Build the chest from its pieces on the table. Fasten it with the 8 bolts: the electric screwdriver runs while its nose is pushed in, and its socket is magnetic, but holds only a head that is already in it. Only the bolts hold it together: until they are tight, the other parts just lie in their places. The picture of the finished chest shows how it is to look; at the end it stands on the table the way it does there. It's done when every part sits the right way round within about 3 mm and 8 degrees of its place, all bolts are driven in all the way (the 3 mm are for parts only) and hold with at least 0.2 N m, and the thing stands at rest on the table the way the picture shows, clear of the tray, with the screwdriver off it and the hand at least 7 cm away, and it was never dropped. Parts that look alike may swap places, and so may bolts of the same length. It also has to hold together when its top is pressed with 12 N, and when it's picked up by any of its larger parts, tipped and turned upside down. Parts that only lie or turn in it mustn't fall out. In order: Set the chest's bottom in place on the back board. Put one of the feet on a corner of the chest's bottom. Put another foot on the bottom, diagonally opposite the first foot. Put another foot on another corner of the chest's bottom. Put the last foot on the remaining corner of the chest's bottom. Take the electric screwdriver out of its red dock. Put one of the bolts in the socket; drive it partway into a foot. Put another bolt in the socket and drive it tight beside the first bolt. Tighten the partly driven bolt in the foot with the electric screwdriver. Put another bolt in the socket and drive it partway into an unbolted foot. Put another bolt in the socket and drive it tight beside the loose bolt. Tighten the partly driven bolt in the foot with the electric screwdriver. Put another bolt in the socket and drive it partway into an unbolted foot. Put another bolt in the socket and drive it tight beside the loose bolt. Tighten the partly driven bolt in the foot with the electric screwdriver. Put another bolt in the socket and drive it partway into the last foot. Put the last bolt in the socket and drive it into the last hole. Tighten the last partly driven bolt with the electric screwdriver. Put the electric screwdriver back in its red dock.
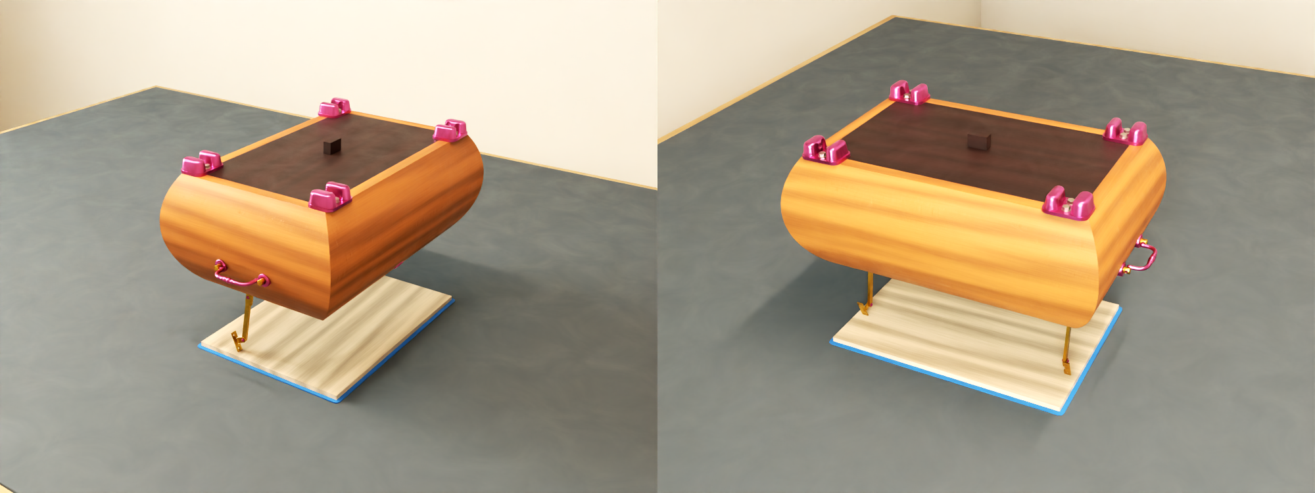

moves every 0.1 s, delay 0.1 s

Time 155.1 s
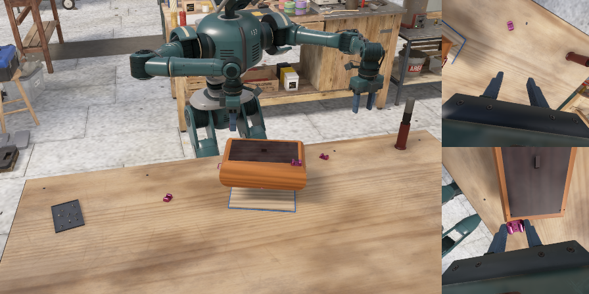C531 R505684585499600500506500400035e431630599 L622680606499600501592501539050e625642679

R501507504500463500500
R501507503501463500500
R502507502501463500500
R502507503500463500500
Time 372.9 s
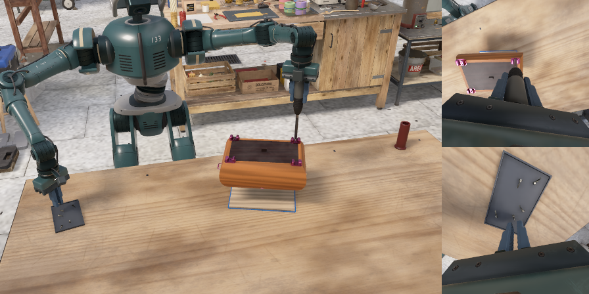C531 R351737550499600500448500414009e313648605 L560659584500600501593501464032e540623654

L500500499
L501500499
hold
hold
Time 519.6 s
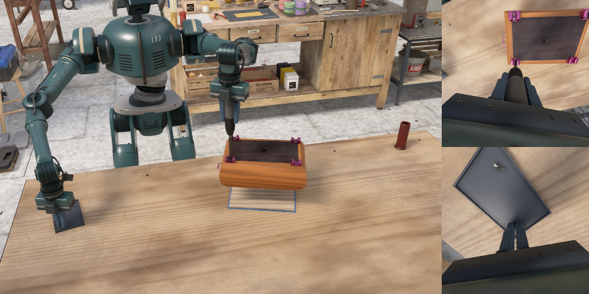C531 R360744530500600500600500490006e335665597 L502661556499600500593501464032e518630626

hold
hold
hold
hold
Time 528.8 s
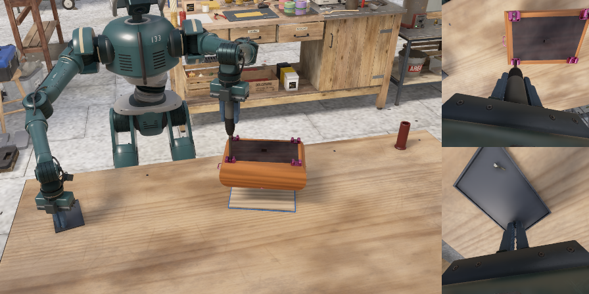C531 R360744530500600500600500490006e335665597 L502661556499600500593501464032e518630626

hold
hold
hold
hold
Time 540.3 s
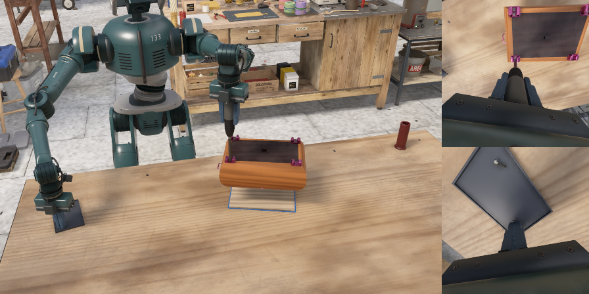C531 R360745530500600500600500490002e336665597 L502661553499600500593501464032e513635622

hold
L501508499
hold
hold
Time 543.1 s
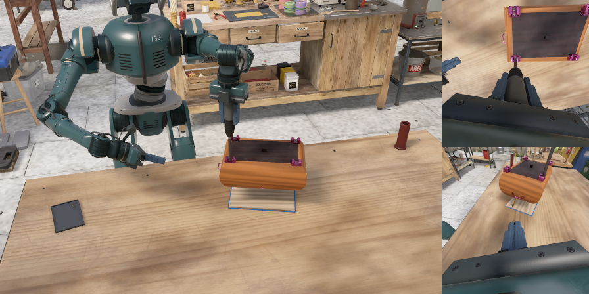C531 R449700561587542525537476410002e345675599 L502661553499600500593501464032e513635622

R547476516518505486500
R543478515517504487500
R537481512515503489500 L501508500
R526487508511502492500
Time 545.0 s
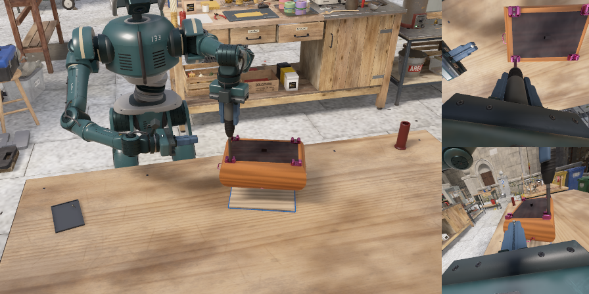C531 R475686571596509527527501404002e363683602 L502661553499600500593501464032e513635622

L500502499
L500495499
L498485500e497484499
R500500500 L494477503e499478502
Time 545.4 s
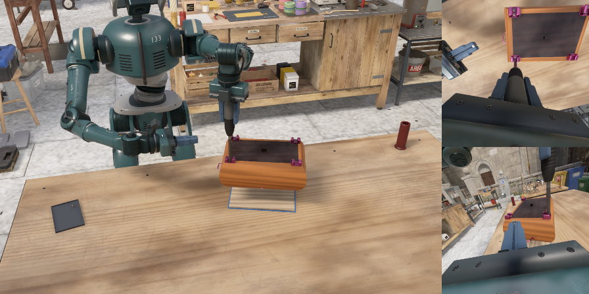C531 R475687571596509527527501404002e363684602 L502660553499600501593501464032e512633622

L480471513e504477506
L466476523e509480510
L460478527e509477512
L460479528e505474511
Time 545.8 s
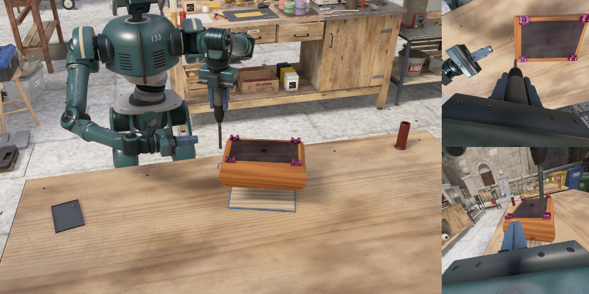C531 R475687571596509527527501404002e363683603 L492650559500600501593501464032e514625624

L460480526e500471510
L464484523e497472509
L475490515e497480506
L486496508
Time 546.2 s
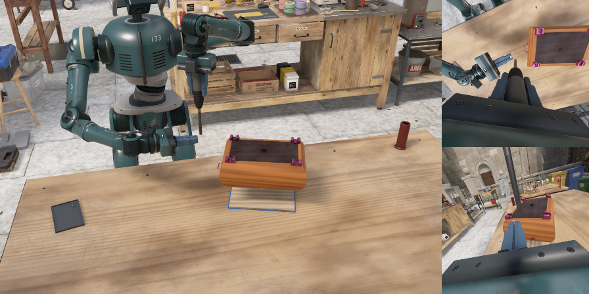C531 R475686571596509527527501404002e363683602 L477643569500600501593501464032e515614629

L493500504e499493502
L496500502
L498498501e498492503
hold
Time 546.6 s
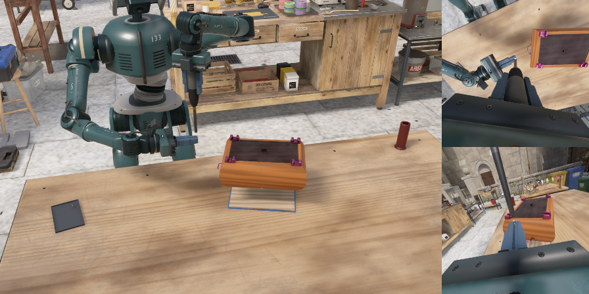C531 R475687571596509527527501404002e363683602 L474642571499600501593501464032e515610630

hold
hold
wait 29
L500503501
L501509502
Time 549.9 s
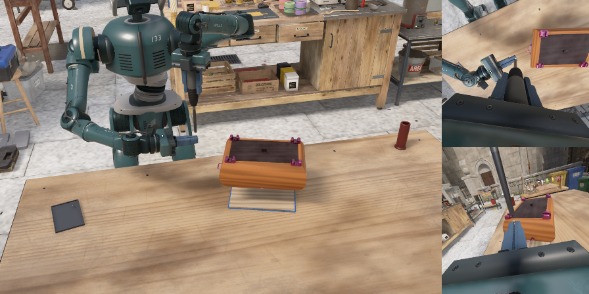C531 R475687571596509527527501404002e363683602 L474642571499600501593501464032e514609631

L501511501
L501508500
R500499500 L500505500
L500505501e501499501
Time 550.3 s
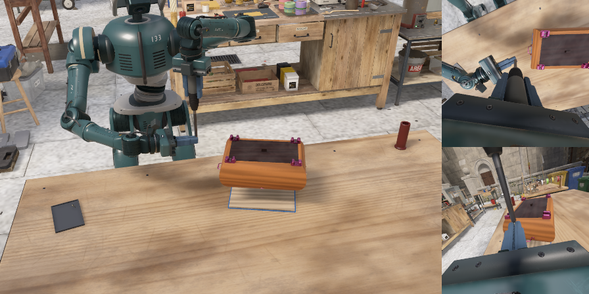C531 R475687571596509527527501404002e363683602 L474646571499600501593501464032e516611631

L500507501
L500508500
L500507500
R500496500501500498500 L500506500
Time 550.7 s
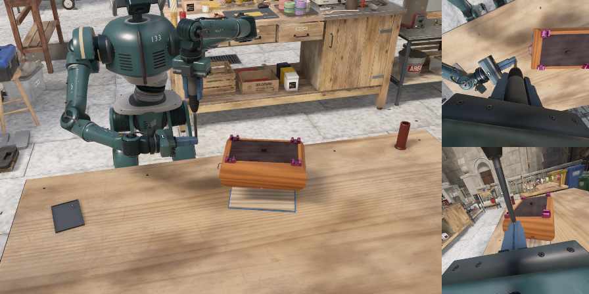C531 R475687571596510527527501404001e363683602 L474648571499600501593501464032e516611631

hold
hold
L500501500
L500497500
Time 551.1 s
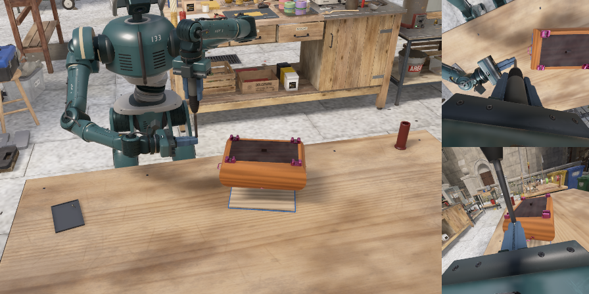C531 R475687571596509527527502404002e363683602 L474648571500600501593501464032e516611631

L500497500
L500499500
hold
R500500500500500500500
hold
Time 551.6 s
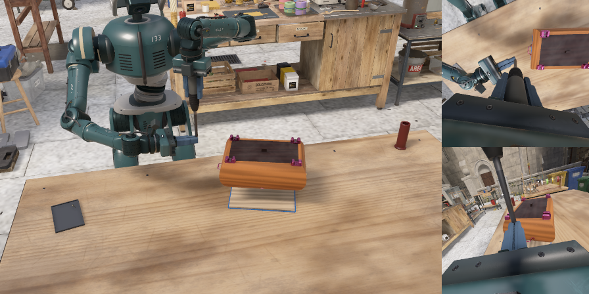C531 R475687571596508527527502404002e363683602 L474647571499600501593501464032e516610631

hold
hold
hold
hold
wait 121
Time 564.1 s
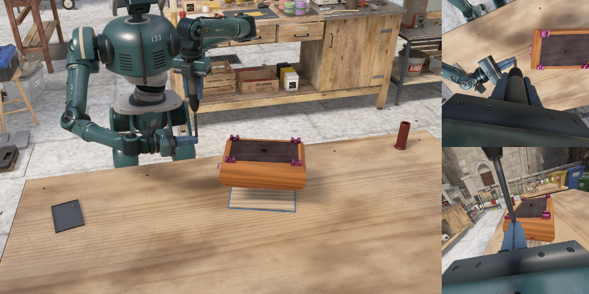C531 R475687571596509527527502404002e363683602 L474647571499600501593501464032e516611631

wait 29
R500499501500500499514
R500499501500500500506
R500499500500500500506 L500499500
hold
R499500500
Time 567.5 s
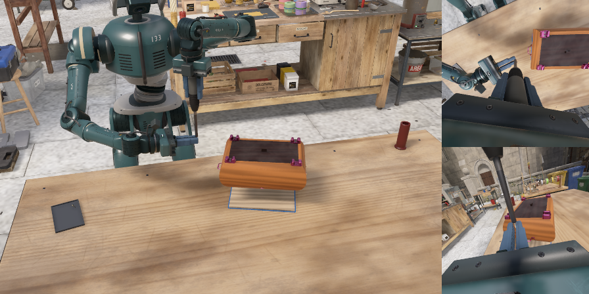C531 R475687571596509527527502404008e363683602 L474647571499600501593501464032e516610631

R494500499
R487499497
R478502495506501504500 L500497500
R470508496514503509500 L500492501
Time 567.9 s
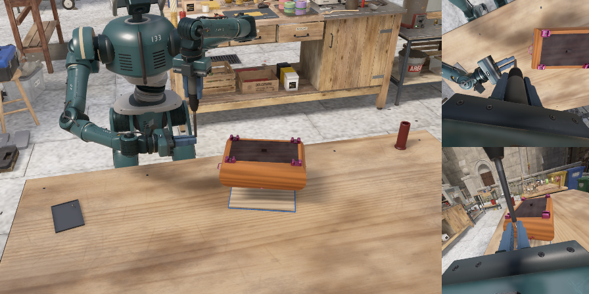C531 R473686570596508527527502404008e361683602 L474647571498600501593502464032e516611631

R466514495522505515500 L495490500
R465516495528507518500 L492492500
R466517494531510519500 L493496500
R466518495531511520500e467478496
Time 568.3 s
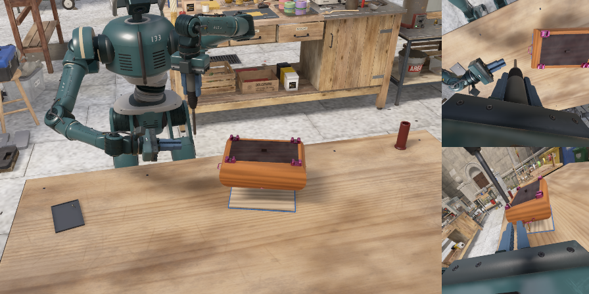C531 R459691568595520524517534407008e347680601 L472644571499600501593501464032e514609630

R466517496530513520500 L499499500
R465517496530514519500
R464518496530516518500
R464518496529517518500
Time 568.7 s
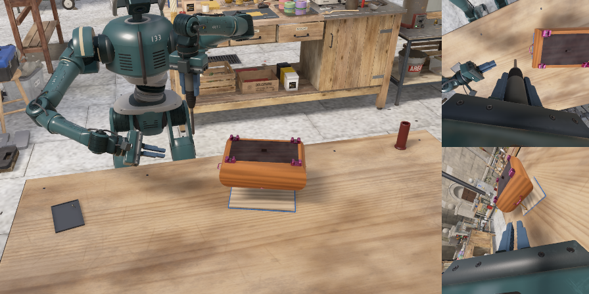C531 R444699566591537519486571431008e334671600 L472644571499600501593501464032e514609630

R464519496528519518500
R464518496528520517500
R463518495528521516500
R463518495527523516500
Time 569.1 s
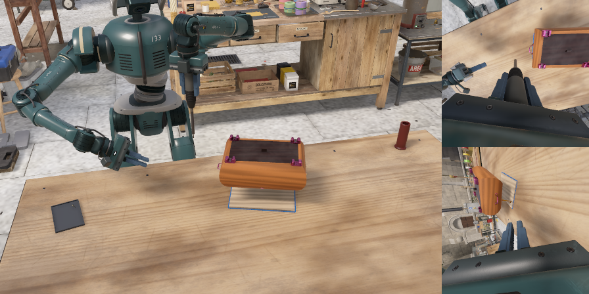C531 R429707565584553514452584473008e324662601 L472644571499600501593501464032e514609630

R463519496525524516500
R463518496524526515500
R464518496523527514500
R465517496523528514500
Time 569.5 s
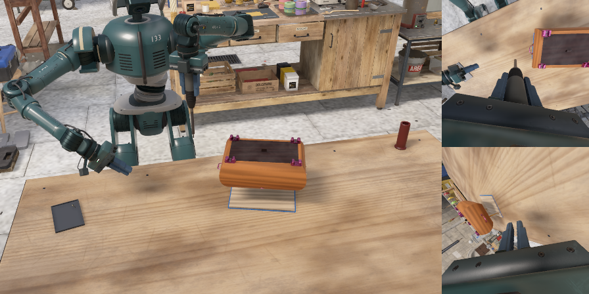C531 R413714563574567508434571524008e317655603 L472644571499600501593501464032e514609630

R465517496522529513500e492481503
R463517495520530513500
R463517495519531512500
R463517496518532511500
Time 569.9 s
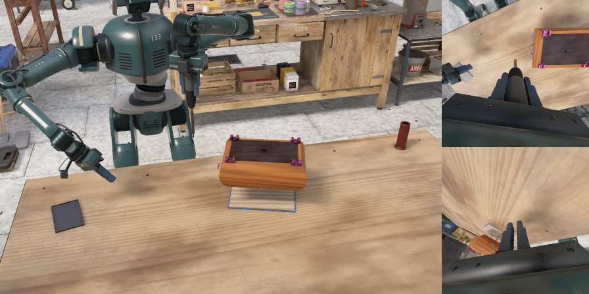C531 R398721561562578502443544569008e312647605 L472644571499600501593501464032e514608630

R464516496517533511500
R465516496515534511500
R465516495513535510500
R464516496512535509500
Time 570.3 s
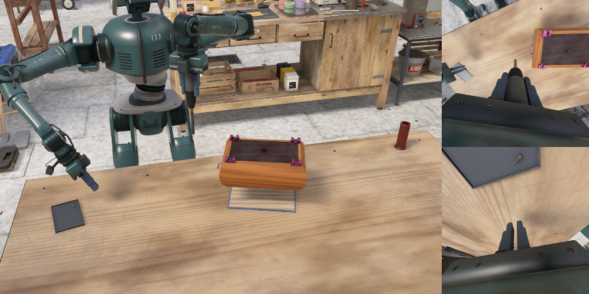C531 R383728559548588495479517596008e310642607 L472644571499600501593501464032e514609630

R464515496511534508500e494499505
R466514496509533507500e493506507
R473512497507527506500
R482508497504518504500
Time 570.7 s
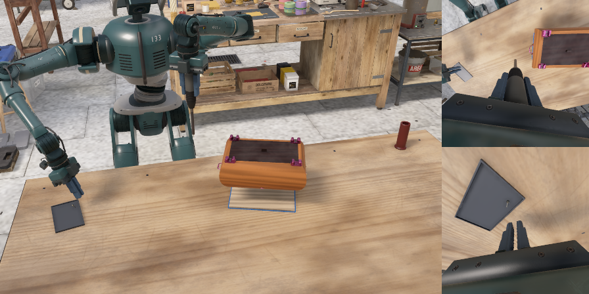C531 R368734558533594490527501596008e307641609 L472644571499600501593501464032e514609630

R489506499502511503500
R494502499
R497500500500502500500
R498500500500501500500
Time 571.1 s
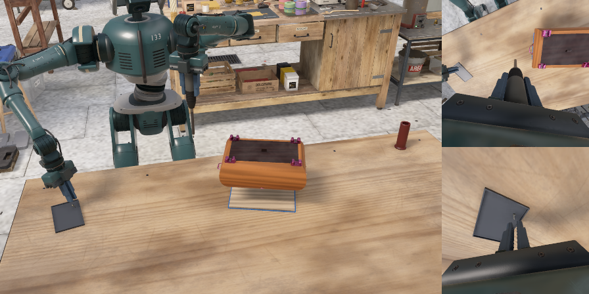C531 R363737557527596487544499590008e307641609 L472644571499600501593501464032e514609630

hold
R500500500
hold
hold
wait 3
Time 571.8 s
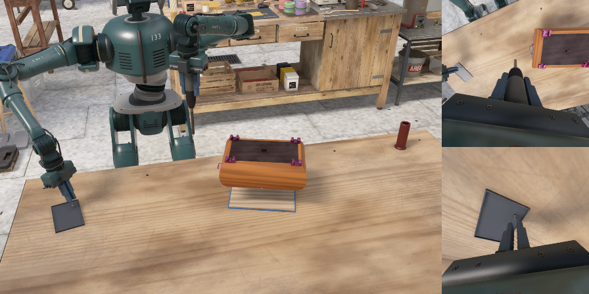C531 R362737557526596487545499589008e307641609 L472644571499600501593501464032e514608630

hold
hold
hold
hold
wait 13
